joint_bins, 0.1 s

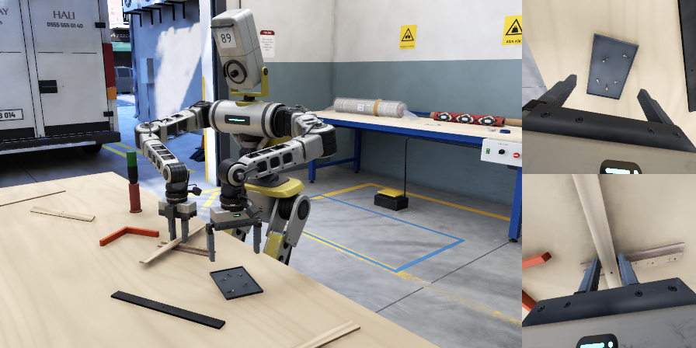R joints 81 3 -102 73 -95 75 59, 452 43 787, 1 1 -100, -23 97 0, 33. L joints 87 48 -97 70 91 -80 -98, 533 343 847, 0 0 -100, 87 -50 0, 110. Torso joints 365. Base. Camera 1305 1023 1306, -77 -59 -24, -61 79 -1

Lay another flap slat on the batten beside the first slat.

129 128 128 129 128 129 128 76 128 128 128 128 128 128 128 254 128 128 128 128
